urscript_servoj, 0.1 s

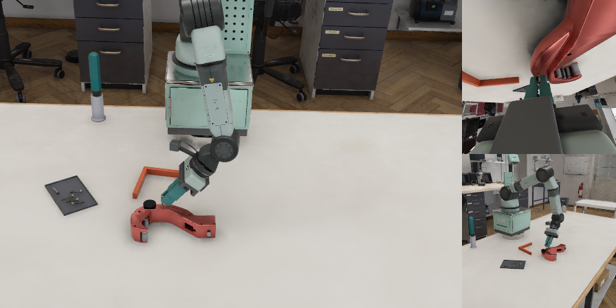R joints 1 58 13 113 -80 52 -11, 419 -106 62, 2 -64 -77, 100 4 0, 8. Camera 1730 -39 1091, -83 6 -56, 4 100 5
servoj([0.0211, 1.0174, 0.2203, 1.9715, -1.3927, 0.9004, -0.2000])
rq_move(232)

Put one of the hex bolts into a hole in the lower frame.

servoj([0.0202, 1.0220, 0.2187, 1.9696, -1.3960, 0.8982, -0.1957])
rq_move(240)
